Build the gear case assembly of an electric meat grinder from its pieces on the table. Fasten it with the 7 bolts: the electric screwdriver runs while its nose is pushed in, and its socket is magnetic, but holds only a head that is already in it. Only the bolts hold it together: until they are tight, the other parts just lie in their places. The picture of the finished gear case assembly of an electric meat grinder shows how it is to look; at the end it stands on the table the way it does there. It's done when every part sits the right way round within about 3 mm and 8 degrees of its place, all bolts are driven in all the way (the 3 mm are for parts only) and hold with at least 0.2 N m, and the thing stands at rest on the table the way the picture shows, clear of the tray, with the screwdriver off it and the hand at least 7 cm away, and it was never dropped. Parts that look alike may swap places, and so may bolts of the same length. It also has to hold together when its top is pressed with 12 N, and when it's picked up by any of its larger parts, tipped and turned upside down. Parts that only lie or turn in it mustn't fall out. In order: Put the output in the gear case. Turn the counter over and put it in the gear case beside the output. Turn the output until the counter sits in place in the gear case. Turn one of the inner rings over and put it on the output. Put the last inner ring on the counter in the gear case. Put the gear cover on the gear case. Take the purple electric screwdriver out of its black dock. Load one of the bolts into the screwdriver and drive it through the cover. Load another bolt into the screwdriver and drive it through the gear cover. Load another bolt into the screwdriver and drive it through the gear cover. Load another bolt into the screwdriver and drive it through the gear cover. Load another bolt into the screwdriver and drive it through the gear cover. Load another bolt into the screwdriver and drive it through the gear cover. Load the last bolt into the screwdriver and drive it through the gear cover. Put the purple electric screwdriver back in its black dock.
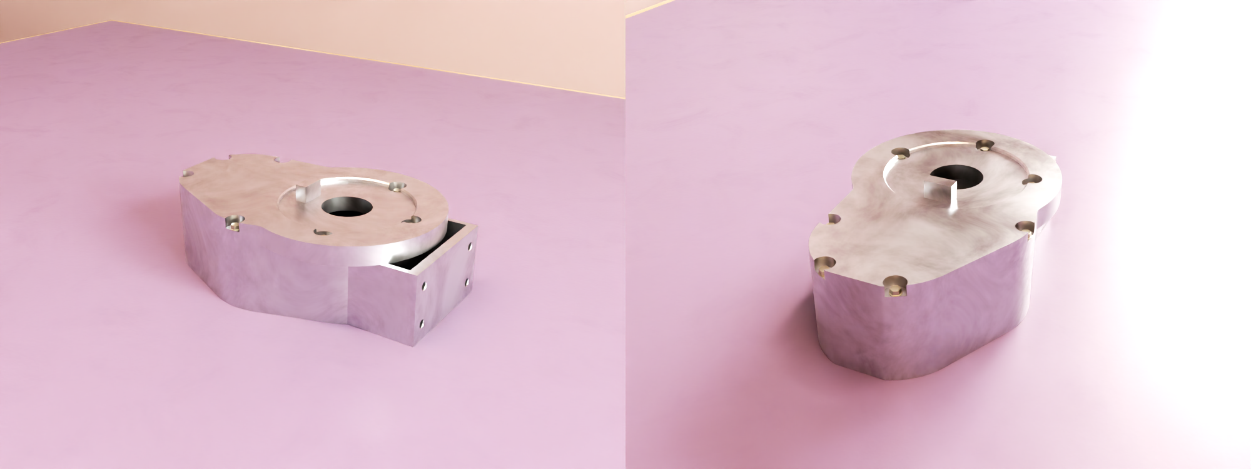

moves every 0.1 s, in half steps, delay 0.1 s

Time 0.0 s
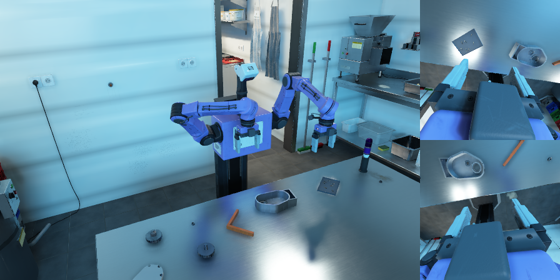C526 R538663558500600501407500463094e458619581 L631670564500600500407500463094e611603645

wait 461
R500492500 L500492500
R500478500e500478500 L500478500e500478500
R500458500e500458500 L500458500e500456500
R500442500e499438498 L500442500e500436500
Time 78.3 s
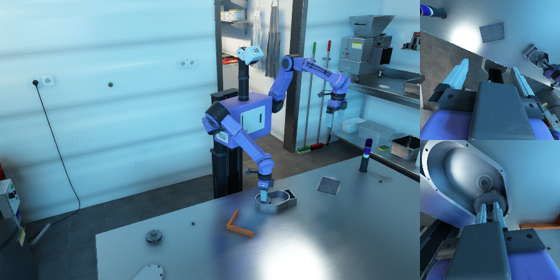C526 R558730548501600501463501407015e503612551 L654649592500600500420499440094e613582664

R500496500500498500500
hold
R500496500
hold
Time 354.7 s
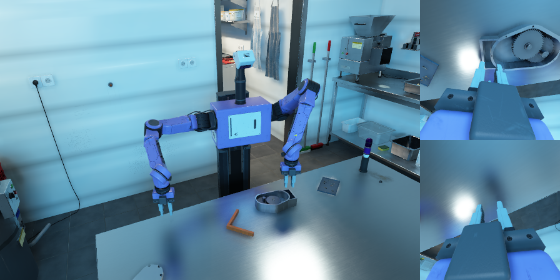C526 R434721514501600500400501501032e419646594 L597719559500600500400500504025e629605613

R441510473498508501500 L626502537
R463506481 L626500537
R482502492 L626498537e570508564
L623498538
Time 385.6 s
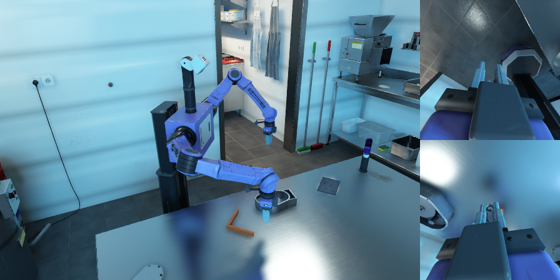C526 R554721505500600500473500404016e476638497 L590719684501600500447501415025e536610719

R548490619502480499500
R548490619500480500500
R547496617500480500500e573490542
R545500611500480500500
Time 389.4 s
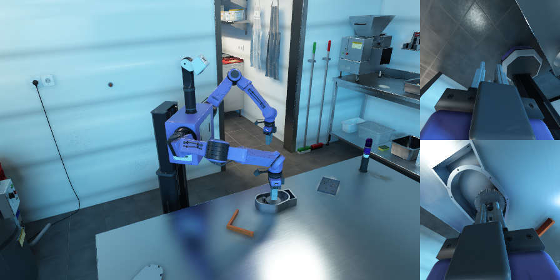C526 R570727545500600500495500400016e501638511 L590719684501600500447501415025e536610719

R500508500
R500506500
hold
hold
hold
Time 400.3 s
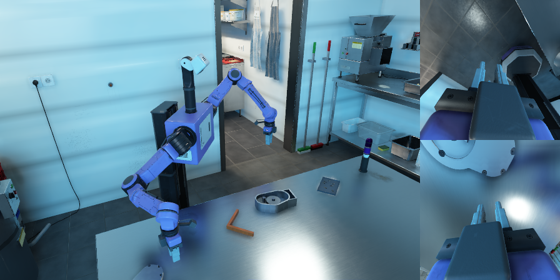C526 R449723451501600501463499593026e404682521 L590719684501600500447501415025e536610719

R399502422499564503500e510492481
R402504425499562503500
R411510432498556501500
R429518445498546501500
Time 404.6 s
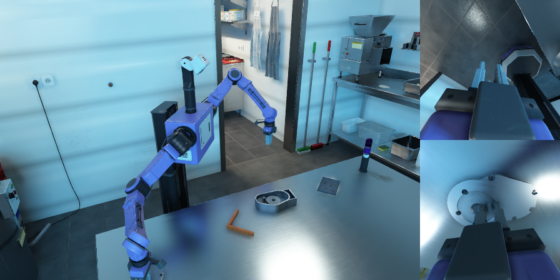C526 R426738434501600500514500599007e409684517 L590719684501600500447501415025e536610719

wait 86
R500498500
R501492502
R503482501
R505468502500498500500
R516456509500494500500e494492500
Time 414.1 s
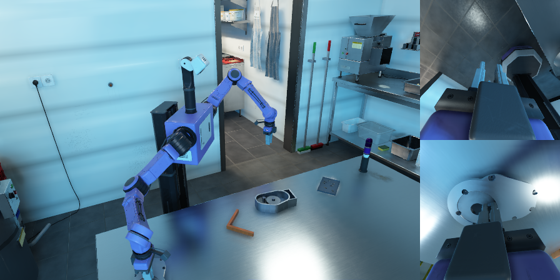C526 R433729438501600500506500600007e406683519 L590719684501600501447501415025e536610719

R597464567502464499500
R599466568502462499500e485474499
R598470571502462499500
R599472574502462499500
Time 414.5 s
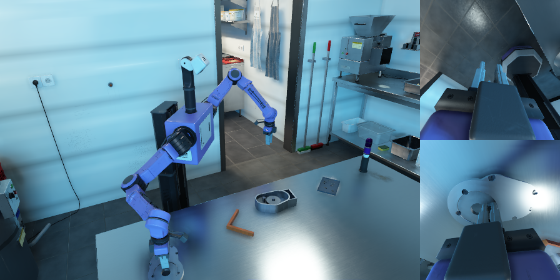C526 R449724449501600500485500599007e403680520 L590719684501600501447501415025e536610719

R599474579502462499500
R600478581500462500500
R600486581500462500500e513490483
R601490578502462499500
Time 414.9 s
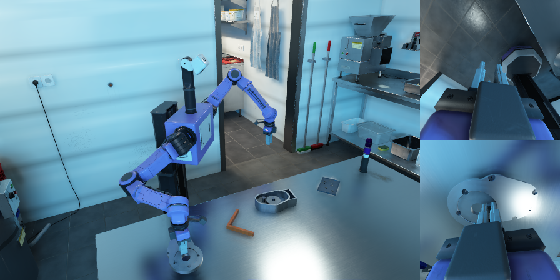C526 R466720462500600500463500593007e404676518 L590719684501600500447501415025e536610719

R603492578502462499500
R602492576501462497500
R602494576499462498500e540484458
R602494576501462497500
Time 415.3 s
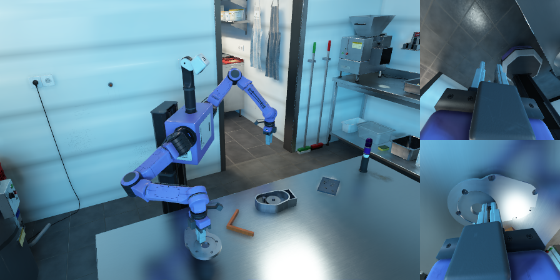C526 R484720475500600501443499582007e409673511 L590719684501600501447501415025e536610719

R603492578500462500500
R605492577500462500500
R605494577500462500500
R605494577502462499500
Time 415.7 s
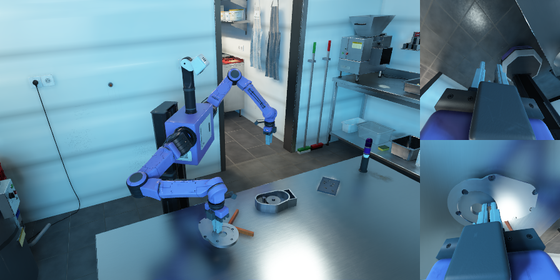C526 R501720488500600501426499567007e421667502 L590719684501600500447501415025e536610719

R604494575501462497500
R601494574501462497500
R599496574499462498500
R599494574500462500500e621414477
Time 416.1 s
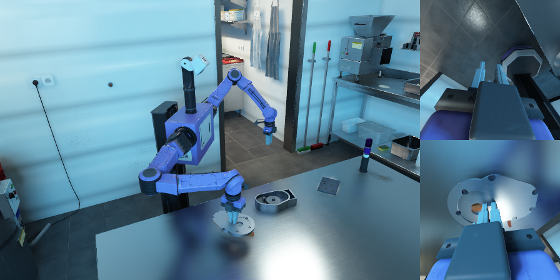C526 R519720500500600501413499549007e438656494 L590719684501600501447501415025e536610719

R600494576500462500500
R603492573499462498500
R603494573501462497500
R604492575501462497500
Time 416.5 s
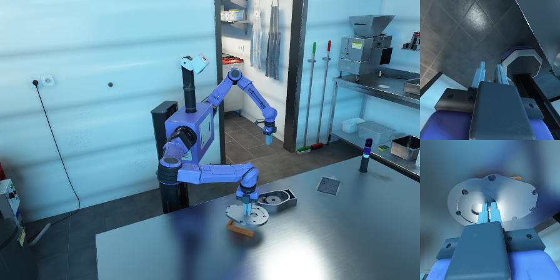C526 R536720513499600501404499528007e461642493 L590720684501600501447501415025e536610719

R605492577501462497500
R605494579499462498500
R607494576499462498500
R603494571499464498500
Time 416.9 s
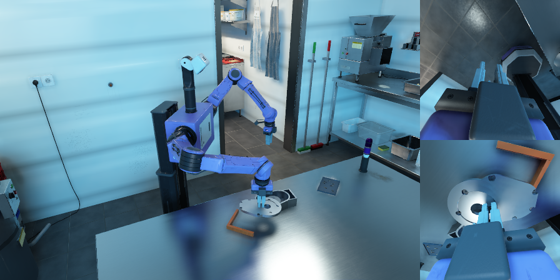C526 R554720525499600501400499506007e482637500 L590719684501600501447501415025e536610719

R594492566501466497500e594506553
R580492556501470497500
R560494542501478497500
R542494527499484498500
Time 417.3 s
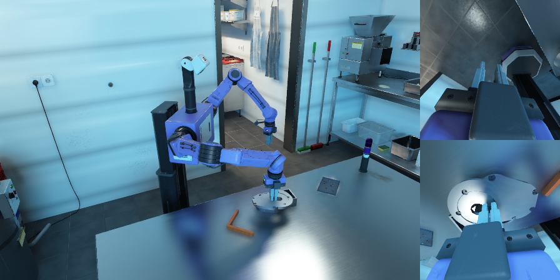C526 R570720536499600502401499486007e497638508 L590720684501600500447501415025e536610719

hold
hold
hold
hold
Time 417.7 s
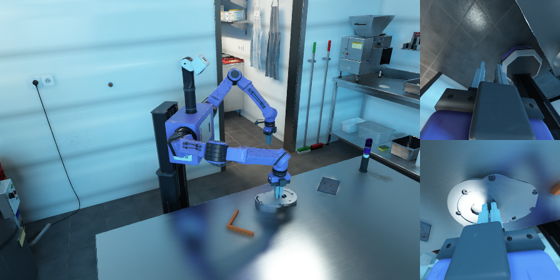C526 R573720539499600501402500481007e499638510 L590720684501600500447501415025e536610719

hold
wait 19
R498496507
R497500516
R496504531
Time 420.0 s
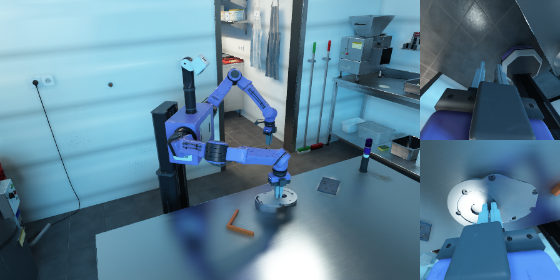C526 R573720539499600501402500481007e500638510 L590720684501600500447501415025e536610719

R494508543500498500500
R494508547
R493506545e512504510
R493506534
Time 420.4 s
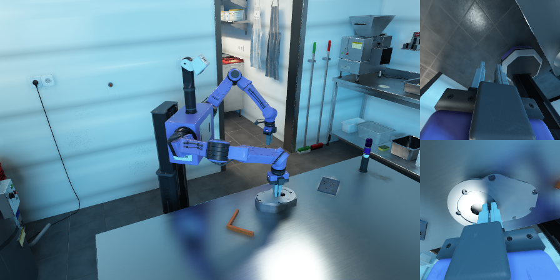C526 R573722546499600501402500480007e502638512 L590720684501600500447501415025e536610719

R496508523
R498508513
R498508507
R501504502
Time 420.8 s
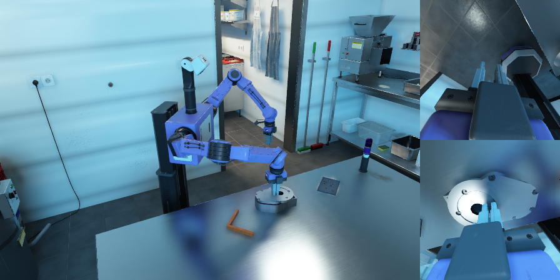C526 R572724550499600501402500480007e503639513 L590720684501600500447501415025e536611720

R500502500
R500500500
R497500503
hold
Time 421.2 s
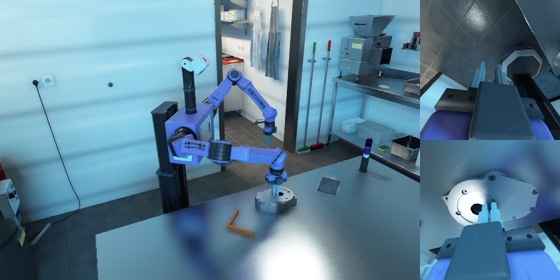C526 R572725550500600501402500480007e503639513 L590719684501600500447501415025e536611719

R496498501
R497498499
R499498498
hold
R502498499
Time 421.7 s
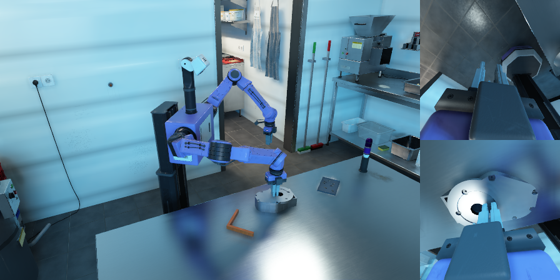C526 R572726550499600501402500480007e503639513 L590720684501600500447501415025e536611719

hold
R501498502
hold
R499500503
R499502503
R500504500
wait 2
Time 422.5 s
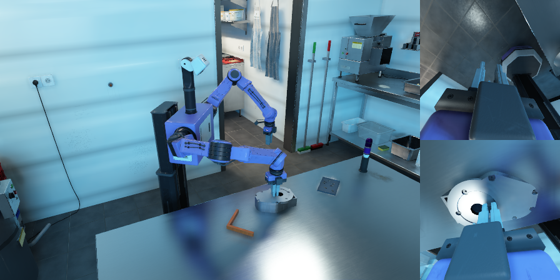C526 R572726550499600501402500480007e504639513 L590719684501600500447501415025e536611719

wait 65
R500502500
R500504500500500500514
R500504500500500500512
hold
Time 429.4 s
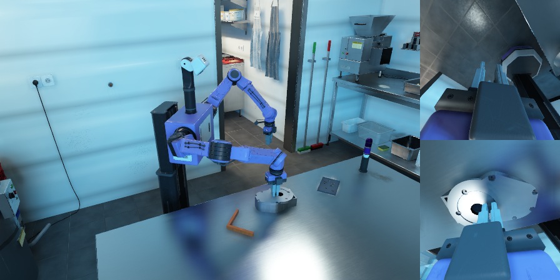C526 R572726550499600501402500480022e504639513 L590719684501600500447501415025e536611719

R500500500
R500494500
R502478499502498499500
R504458499500494500538
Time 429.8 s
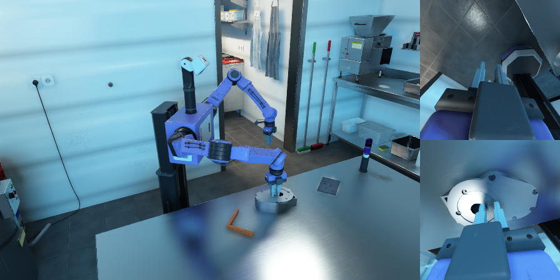C526 R572725550499600501402500480019e503638513 L590720684501600500447501415025e536611720

R508436493500480500500e489482493
R513420484500462500500
R521408475500442500500
R526402467500424500500e490486497
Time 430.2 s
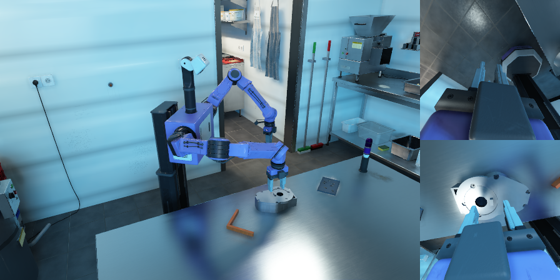C526 R574712548500600501408500462057e501635512 L590719684501600500447501415025e536610719

R529396464500412500500
R531394463500408500500
R533394462498406501500e508490510
R534396464498406501500
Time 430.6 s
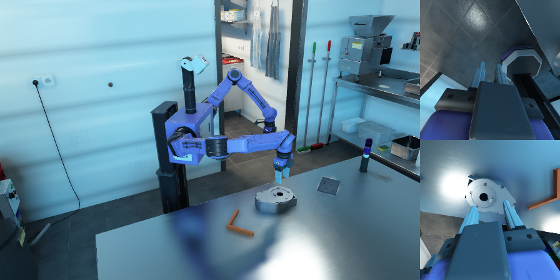C526 R580694542500600501440501420057e501633513 L590719684501600500447501415025e536610719

R534402464498410501500
R533410467500416500500
R525428474500432500500e518496519
R517448481500452500500
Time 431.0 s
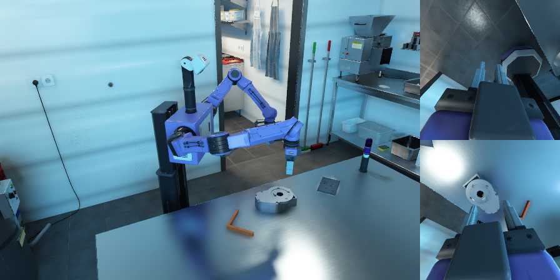C526 R585678536500600501487501401057e504631516 L590719684501600500447501415025e536610719

R509470488500472500500
hold
hold
hold
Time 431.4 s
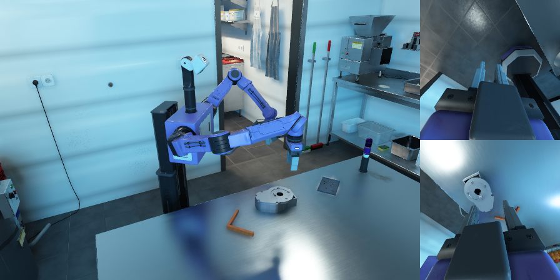C526 R586674535500600501499501400057e505631517 L590719684501600500447501415025e536610719

R500500500
hold
B500500501
R504500505 L498500505 B500500507
R512500517499496498500 L492500518500496500500 B500500519
R524500538497492499500 L483500536500492500500 B500500532
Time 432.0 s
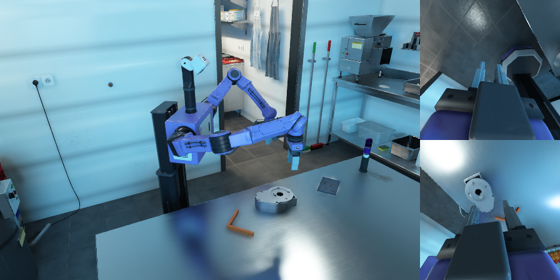C526 R589674538500600502502502400057e508631519 L588719688501600501449501414025e533610722

R533498556498488501500 L476500551500488500500 B500500544
R535498566498488501500 L471502560500488500500 B500500554
R530498566500488500500 L467502557500488500500 B500500563
R523500558499488498500e527510550 L467500548500488500500 B500500569
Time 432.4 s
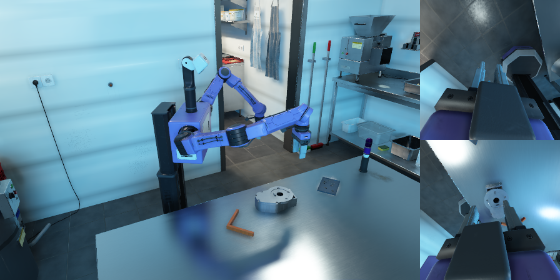C526 R606674571499600501524501403057e529630538 L572720716501600501470501405025e512609736

R516500550499490498500 L467498538500490500500 B500500573
R511500541500492500500 L472498527500492500500 B500500576
R507498530 L479500518 B500500577
R502500518 L486500509 B500500575
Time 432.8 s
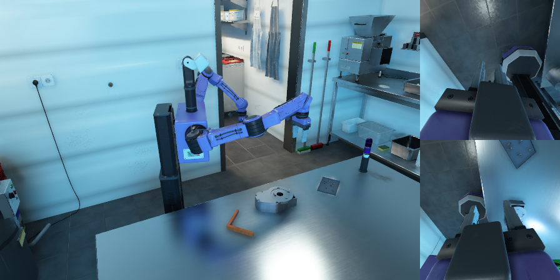C526 R616674614499600500550501413057e549632565 L543720745501600500497500400025e481608747

R499500503 L496500501 B500500570
R500500487501502497500 L508498493 B500500564
R500500472501504497500 L520498486501504502500 B500500556
R502500459502506499500 L530498483500506500500 B500500547
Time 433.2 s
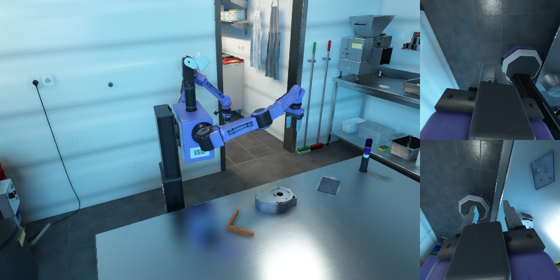C526 R616674645500600500565501424057e560632583 L519720759500600500517500401025e458608749

R505500449500508500500 L541500479500510500500 B500500535
R508500440500510500500 L549500476500512500500 B500500523
R508500429500512500500e505500437 L558498472500512500500 B500500511
R509500424501514502500 L559498470500512500500 B503500502
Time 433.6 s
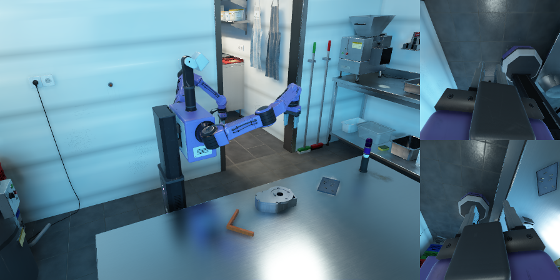C526 R616674648500600500567500426057e564631582 L517720761500600500518500402025e455609750

R509500431501512502500 L554498472502512499500 B510500499
R507500450501510502500 L541500479 B519500499
R508504474 L528502490500506500500e515506505 B527500499
B535500499
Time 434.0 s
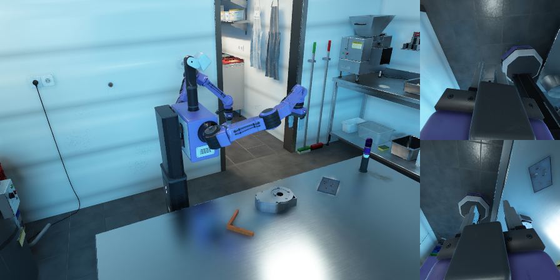C526 R623674641500600501562501422057e571630576 L531719759500600501513501401025e468609752

R501502497 L507504502 B542500499
L504502501 B549500499
B555500499
R504502501 B560500499
